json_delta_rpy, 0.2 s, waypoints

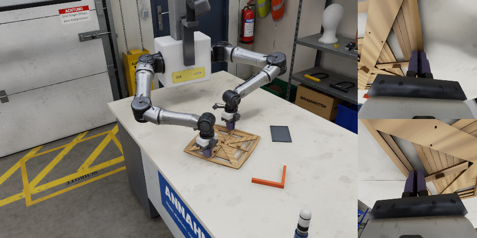R 602 -112 26, 0 0 -100, -35 94 0, 5. L 437 100 26, 0 0 -100, -34 94 0, 5. Base. Camera 1651 -568 896, -82 26 -51, 33 94 -6

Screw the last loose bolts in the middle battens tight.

{"right": {"position": {"x": -1.4, "y": 7.9, "z": 0.0}, "rotation": {"roll": 0.0, "pitch": 0.0, "yaw": -27.0}, "grip": 0.06}, "left": {"position": {"x": -1.3, "y": 7.9, "z": 0.0}, "rotation": {"roll": 0.0, "pitch": 0.0, "yaw": -27.0}}}
